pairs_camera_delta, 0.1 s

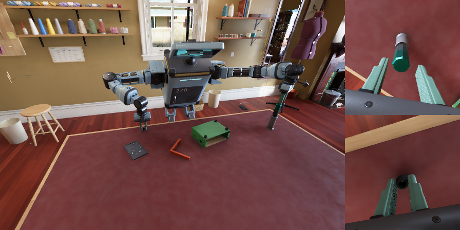R -211 97 1134, 0 86 50, 98 -10 17, 20. L 746 -99 1058, 0 86 52, -75 34 -57, 46. Base. Camera 688, 0 -86 -51

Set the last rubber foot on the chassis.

R: position x=+11 y=-23 z=-17 rotation rx=+0.1 ry=+0.0 rz=+0.0 grip=-3 | L: position x=+0 y=+0 z=+0 | base forward=+0 left=+0 turn_left=+0.0
